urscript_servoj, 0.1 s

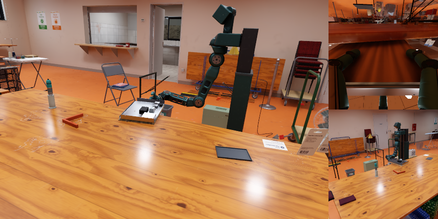R joints -8 10 92 69 -62 -131, 452 293 43, -18 98 13, -84 -22 49, 120, tips 0 -69 153, 59 34 153, -59 34 152. Torso joints 486. Base. Camera -118 1546 494, 33 -88 -34, -93 -37 5
servoj([-0.1466, 0.1743, 1.5999, 1.1994, -1.0741, -2.2853])
rq_move(48)
set_thumb([0.000, -0.069, 0.153])
set_index([0.059, 0.034, 0.153])
set_middle([-0.059, 0.034, 0.152])
set_torso([0.486])
set_base([0.000, 0.000, 0.0000])

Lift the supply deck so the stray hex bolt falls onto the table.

servoj([-0.1463, 0.1699, 1.5752, 1.2339, -1.0605, -2.3151])
rq_move(74)
set_thumb([0.000, -0.066, 0.153])
set_index([0.055, 0.031, 0.153])
